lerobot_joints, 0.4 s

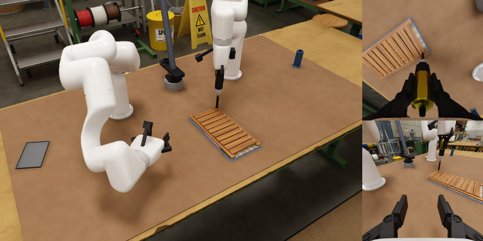R joints -29 47 11 87 30 117 -150, 456 -326 146, -63 75 -19, 77 64 0, 60. L joints 22 -21 25 139 9 61 -80, 303 60 208, -1 1 -100, -87 49 1, 33. Camera 1214 -668 900, -67 39 -64, 51 86 -1
{"right_j1.pos": -28.7, "right_j2.pos": 46.7, "right_j3.pos": 11.2, "right_j4.pos": 86.7, "right_j5.pos": 30.2, "right_j6.pos": 117.4, "right_j7.pos": -150.1, "right_grip.pos": 67, "left_j1.pos": 21.5, "left_j2.pos": -20.5, "left_j3.pos": 24.6, "left_j4.pos": 138.8, "left_j5.pos": 9.3, "left_j6.pos": 61.2, "left_j7.pos": -79.7, "left_grip.pos": 37}

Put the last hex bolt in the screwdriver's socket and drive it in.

{"right_j1.pos": -28.7, "right_j2.pos": 46.7, "right_j3.pos": 11.2, "right_j4.pos": 86.7, "right_j5.pos": 30.2, "right_j6.pos": 117.4, "right_j7.pos": -150.1, "right_grip.pos": 67, "left_j1.pos": 21.6, "left_j2.pos": -20.3, "left_j3.pos": 24.8, "left_j4.pos": 139.7, "left_j5.pos": 9.3, "left_j6.pos": 60.0, "left_j7.pos": -79.6, "left_grip.pos": 0}
